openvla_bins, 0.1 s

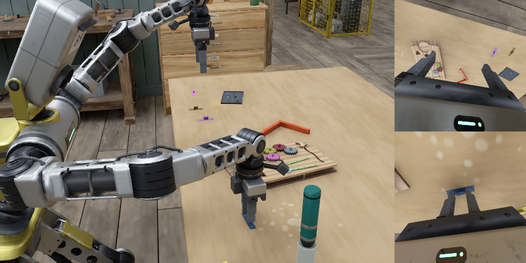R 135 215 1075, 4 90 43, 24 41 -88, 26. L 13 -220 1325, 5 90 44, -10 -43 90, 110. Base. Camera 691, -4 -90 -43

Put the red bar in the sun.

128 129 129 128 128 128 61 128 128 128 128 128 128 255 128 128 128
